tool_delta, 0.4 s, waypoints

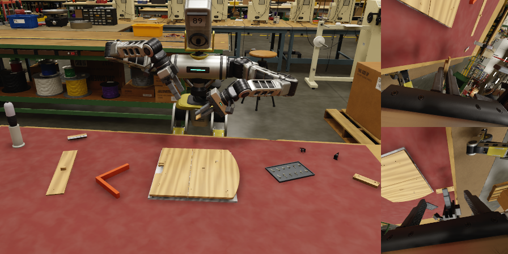R -44 408 1218, 50 87 -5, 11 0 99, 89. L 39 500 1207, -81 58 9, -58 -81 -4, 8. Base. Camera 628, 0 42 91, 100 0 0

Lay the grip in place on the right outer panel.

R501500550500500500500 L496520519489499511499
